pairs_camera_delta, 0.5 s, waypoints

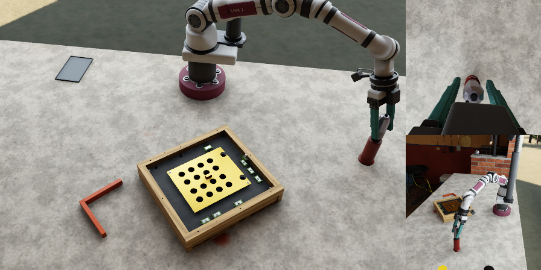R 511 -13 1141, 20 85 49, -84 40 -36, 50. Camera 966, 0 -68 -73

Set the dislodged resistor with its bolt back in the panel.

position x=+0 y=-54 z=-59 rotation rx=+0.0 ry=+0.0 rz=-0.1
